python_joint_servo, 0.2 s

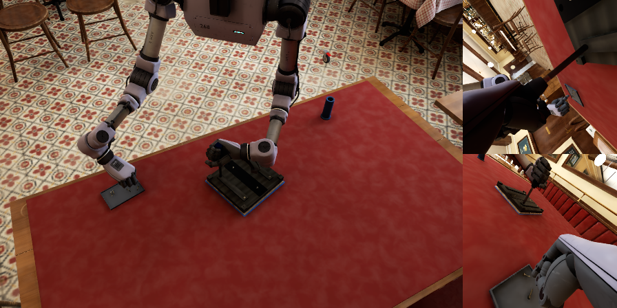R joints 18 13 72 54 -88 -86, 485 -251 51, 2 8 -100, 15 99 9, 0, tips 21 44 81, 20 47 125, 5 44 75, -11 40 66, -27 38 59. L joints -10 2 85 -94 75 -17, 401 28 174, 76 -64 -8, 64 75 14, 0, tips 35 -64 103, 21 -39 66, 5 -38 67, -11 -33 62, -26 -31 59. Torso joints 549. Base. Camera 1147 357 1205, -61 -19 -77, -29 96 0
right.servo_j([0.323, 0.220, 1.257, 0.940, -1.529, -1.504])
right.gripper.move(0.000)
right.move_thumb(0.021, 0.044, 0.081)
right.move_index(0.020, 0.047, 0.125)
right.move_middle(0.005, 0.044, 0.075)
right.move_ring(-0.011, 0.040, 0.066)
right.move_little(-0.027, 0.038, 0.059)
left.servo_j([-0.169, 0.029, 1.483, -1.637, 1.318, -0.291])
left.gripper.move(0.000)
left.move_thumb(0.035, -0.064, 0.103)
left.move_index(0.021, -0.039, 0.066)
left.move_middle(0.005, -0.038, 0.067)
left.move_ring(-0.011, -0.033, 0.062)
left.move_little(-0.026, -0.031, 0.059)
torso.move(0.549)
base.move(0.000, 0.000, 0.000)

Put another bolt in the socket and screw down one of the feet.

right.servo_j([0.320, 0.221, 1.261, 0.940, -1.530, -1.502])
right.gripper.move(0.018)
right.move_thumb(0.017, 0.021, 0.121)
right.move_index(0.023, 0.085, 0.130)
right.move_little(-0.027, 0.038, 0.060)
left.servo_j([-0.172, 0.031, 1.470, -1.628, 1.319, -0.316])
left.move_thumb(0.035, -0.065, 0.102)
left.move_index(0.020, -0.046, 0.059)
left.move_middle(0.007, -0.046, 0.056)
left.move_ring(-0.010, -0.041, 0.055)
left.move_little(-0.026, -0.041, 0.048)
